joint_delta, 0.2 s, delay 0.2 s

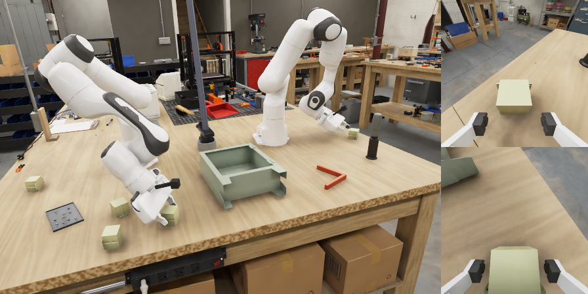R joints -53 49 53 138 18 -2 -98, 580 -282 36, 28 54 -80, 90 -44 2, 76. L joints -44 29 -42 159 133 78 14, 159 741 50, 70 57 -44, 63 -77 0, 68. Camera 1413 -333 582, -89 26 -37, 30 95 -5

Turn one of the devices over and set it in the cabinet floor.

R494483505508502508506500 L500500500500501500499500
